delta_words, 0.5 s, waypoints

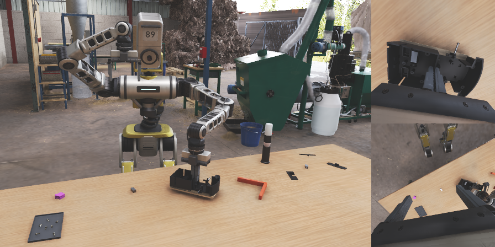R -260 198 1362, 0 100 1, 99 0 13, 110. L 57 583 1186, 0 100 1, 92 0 -39, 2. Base. Camera 643, 1 28 96, 100 -3 0

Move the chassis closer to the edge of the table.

R right 0 L left 34 up 16 away 78 cw 26 close 2 B500500500
